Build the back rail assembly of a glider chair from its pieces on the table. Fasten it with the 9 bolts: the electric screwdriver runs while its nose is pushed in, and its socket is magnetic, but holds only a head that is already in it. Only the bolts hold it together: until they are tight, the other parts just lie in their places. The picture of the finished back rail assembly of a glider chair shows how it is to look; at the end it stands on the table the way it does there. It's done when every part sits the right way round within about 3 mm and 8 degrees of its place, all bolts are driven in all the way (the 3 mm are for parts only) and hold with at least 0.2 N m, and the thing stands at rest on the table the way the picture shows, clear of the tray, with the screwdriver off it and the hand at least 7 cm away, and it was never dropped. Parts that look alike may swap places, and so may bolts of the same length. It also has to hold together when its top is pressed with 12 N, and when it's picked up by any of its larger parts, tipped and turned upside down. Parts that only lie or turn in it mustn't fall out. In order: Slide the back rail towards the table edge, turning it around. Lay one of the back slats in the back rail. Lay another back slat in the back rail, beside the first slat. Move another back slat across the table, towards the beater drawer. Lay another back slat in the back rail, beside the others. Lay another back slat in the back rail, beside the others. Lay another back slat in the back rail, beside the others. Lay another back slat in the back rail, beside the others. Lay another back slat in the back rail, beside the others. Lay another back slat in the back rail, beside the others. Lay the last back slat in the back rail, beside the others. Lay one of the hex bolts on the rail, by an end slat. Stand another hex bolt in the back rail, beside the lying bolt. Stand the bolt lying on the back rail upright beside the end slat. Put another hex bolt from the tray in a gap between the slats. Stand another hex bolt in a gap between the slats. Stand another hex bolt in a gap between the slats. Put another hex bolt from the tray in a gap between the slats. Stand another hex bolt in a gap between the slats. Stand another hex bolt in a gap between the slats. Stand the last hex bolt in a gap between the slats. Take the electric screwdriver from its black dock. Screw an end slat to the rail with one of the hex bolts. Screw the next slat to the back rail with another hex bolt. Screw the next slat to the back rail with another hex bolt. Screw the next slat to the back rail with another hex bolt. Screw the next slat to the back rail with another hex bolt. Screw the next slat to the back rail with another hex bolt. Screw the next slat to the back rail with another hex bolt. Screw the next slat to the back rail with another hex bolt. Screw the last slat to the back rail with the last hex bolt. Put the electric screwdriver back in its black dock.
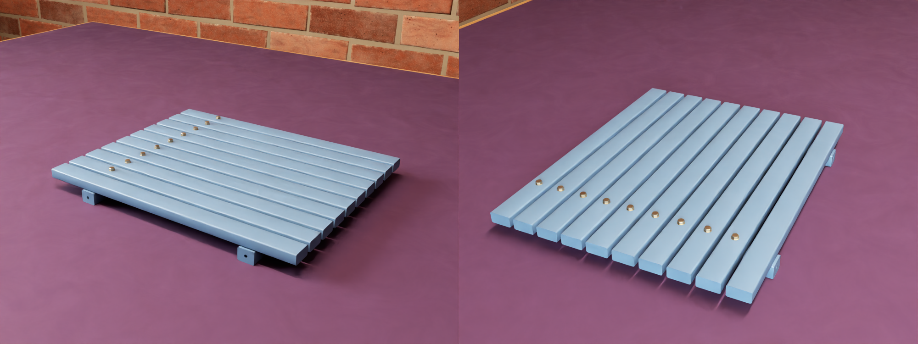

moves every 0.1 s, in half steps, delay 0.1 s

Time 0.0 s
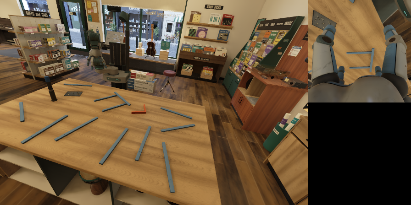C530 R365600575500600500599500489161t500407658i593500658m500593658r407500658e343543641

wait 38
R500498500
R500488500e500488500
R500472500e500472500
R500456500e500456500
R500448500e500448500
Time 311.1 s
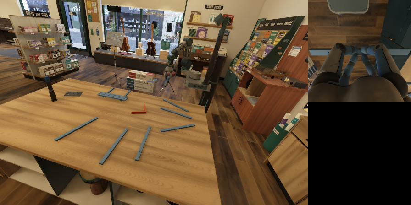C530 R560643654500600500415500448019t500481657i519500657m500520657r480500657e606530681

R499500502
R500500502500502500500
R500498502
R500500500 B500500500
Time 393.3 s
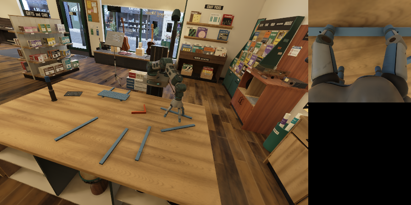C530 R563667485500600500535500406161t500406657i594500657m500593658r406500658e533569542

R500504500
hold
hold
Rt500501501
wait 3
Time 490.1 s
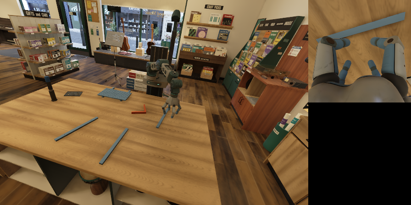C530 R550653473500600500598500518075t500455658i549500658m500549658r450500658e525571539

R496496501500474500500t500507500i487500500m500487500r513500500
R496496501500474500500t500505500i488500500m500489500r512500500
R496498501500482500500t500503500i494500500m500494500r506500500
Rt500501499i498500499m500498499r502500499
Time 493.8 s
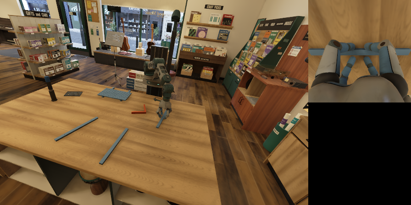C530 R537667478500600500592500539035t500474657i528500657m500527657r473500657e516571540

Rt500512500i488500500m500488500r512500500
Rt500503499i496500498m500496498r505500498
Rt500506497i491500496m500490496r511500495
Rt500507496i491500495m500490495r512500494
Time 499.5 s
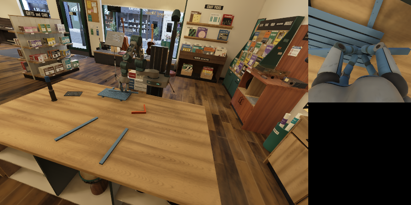C530 R433653561495600501574504433021t500481657i520500657m500520657r480500658e458535604

R441498585499528502500
R447506575499526502500
R458514562500520502500
R473522540500512500500
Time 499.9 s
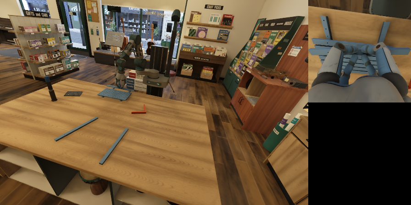C530 R420654580494600501557504418021t500481657i520500657m500520657r480500658e453534616

R486528518500506500500
R496526507
R500516500
R500506500
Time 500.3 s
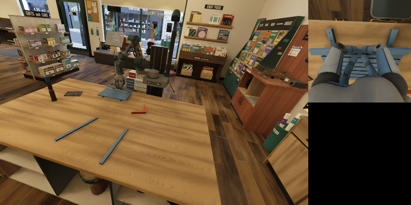C530 R417659584495600501554504416021t500481657i520500657m500520657r480500658e449536614

R500502500
hold
hold
hold
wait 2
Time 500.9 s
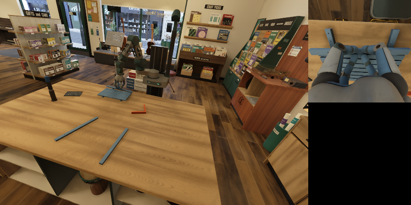C530 R417660584494600501554504416021t500481657i520500657m500520657r480500658e449536614

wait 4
R500500500
R498504500498502500500
R498508500
R499508502
R500506500
R500504500
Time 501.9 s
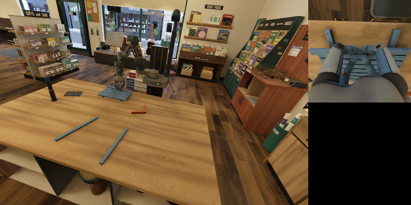C530 R417661585494600500553503415021t500481657i520500657m500520657r480500658e448537613

R501504498
hold
R500500500
R500500500500500502500
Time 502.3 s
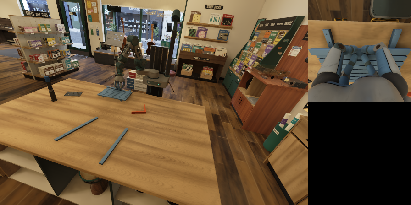C530 R417662584494600500553503415021t500481657i520500657m500520657r480500658e448537613

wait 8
Ri472500484m500472483r530500482
Rt500517491i475500486m500475485r527500484
Rt500515492i479500488m500478488r523500487
Rt500512494i483500491m500483491r519500490
Rt500510495i486500493m500486493r516500492
Rt500508496i489500494m500488494r513500493
Rt500507497i490500496m500489495r512500495
Rt500506497i491500496m500491496r511500495
Ri492500496r510500495
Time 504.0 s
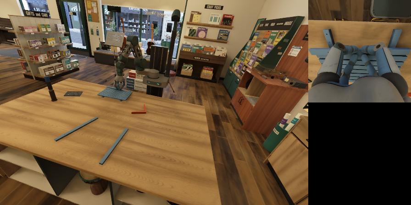C530 R417662584494600500553504415021t500480657i520500657m500520657r480500658e448537613

Rt500505498i494500497m500493497r508500496
Rt500500499i498500499m500498498r503500498
Rt500497500i502500500m500502500r498500499
Rt500494501i506500501m500505501r495500500
Rt500494501i506500501m500506501r494500501
Rt500497500m500504500r496500500
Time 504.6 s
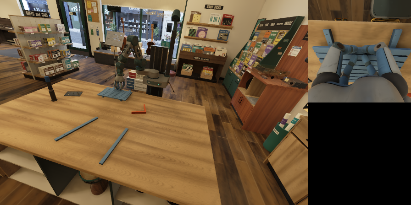C530 R417662584494600500553504415025t500478657i522500657m500522657r478500657e448537613

Ri501500500
Rt500496500i504500500m500504500r496500500
Rt500493500i507500500m500507500r493500500
Ri506500500
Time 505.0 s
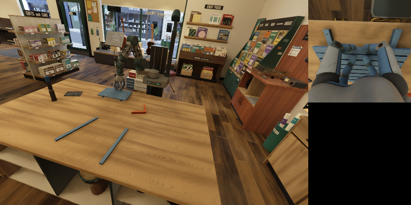C530 R417662584494600501553504415039t500471657i529500658m500529657r471500657e448537613

hold
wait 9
R500498500
R498492500
R497484497500500498500
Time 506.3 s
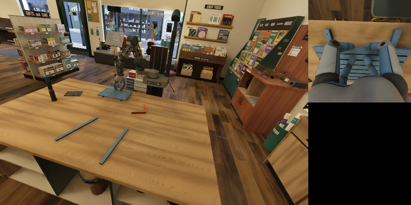C530 R417662584494600501553504415046t500468657i532500658m500532657r468500657e449537613

R497470486
R494458475501500496500
R493450463500500494500
R490454461500500492500
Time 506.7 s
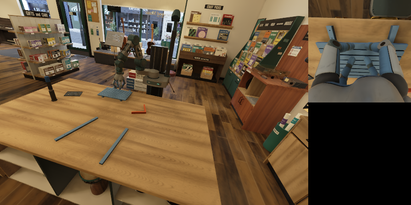C530 R416655581496600501553503415046t500468657i532500658m500532657r468500657e451535615

R490466468
R493480479499500496500
R498490490
hold
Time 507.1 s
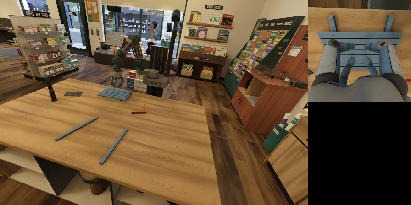C530 R414648575499600500553501415046t500468657i532500658m500532657r467500657e451535614

hold
hold
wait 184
R501500498
R503502487498500500500
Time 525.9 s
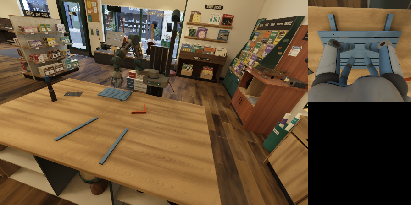C530 R414648574500600500553500415046t500468657i532500658m500532657r467500657e451535614

R505502472496500501500
R507502447492500502500
R511502423488500503500
R515502407485502506500
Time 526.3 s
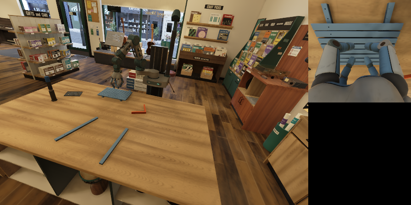C530 R416648564498600495553496415046t500468657i532500658m500532657r467500657e451536609

R520502400485502506500
R522502399485502504500
R520504402483502504500
R523504403483502504500
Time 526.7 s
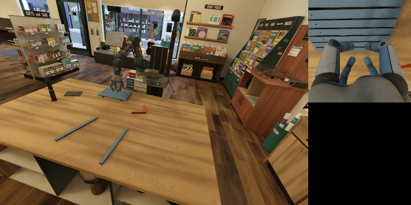C530 R419649545495599485552490415046t500468657i532500658m500532657r467500657e452537601

R528502400483502504500
R530502399485502506500
R530504401485502506500
R531502403483502504500e514520457
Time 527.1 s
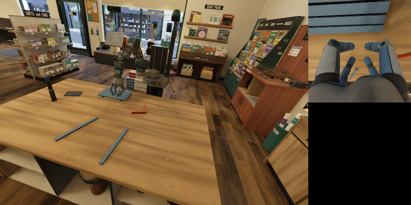C530 R426650520491596473551481416046t500468657i532500658m500532657r467500657e455541588

R530502406483502504500
R532500407485500504500
R536500406485500504500
R538502408485502504500
